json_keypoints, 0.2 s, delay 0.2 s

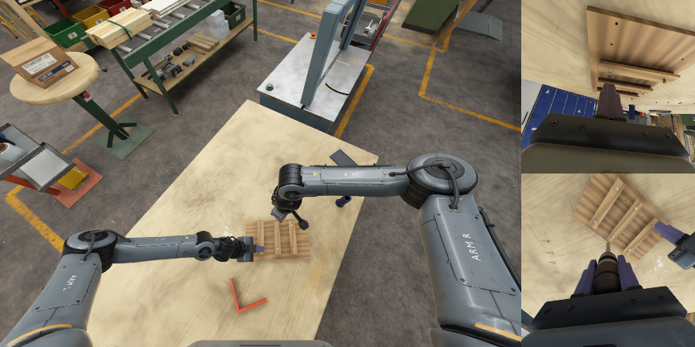R 385 -85 224, 0 -2 -100, -76 65 -1, 35. L 257 0 78, 3 -66 -75, 100 3 1, 0. Base. Head 0 64. Camera 222 0 929, 44 0 -90, 0 -100 0
{"right": {"points": [384.7, -83.4, 344.1, 406.1, -103.2, 224.4, 363.9, -67.3, 223.8]}, "left": {"points": [253.8, 78.8, 168.9, 267.4, 0.5, 78.4, 247.4, -0.1, 78.2]}, "base": [0.0, 0.0, 0.000], "head": [0.002, 1.118]}

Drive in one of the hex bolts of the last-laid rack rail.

{"right": {"points": [366.4, -16.7, 316.8, 381.7, -35.4, 197.1, 351.4, -1.6, 196.6]}, "left": {"points": [253.4, 78.9, 168.9, 267.0, 0.6, 78.5, 247.0, -0.1, 78.2]}, "base": [0.0, 0.1, 0.000], "head": [0.004, 1.118]}
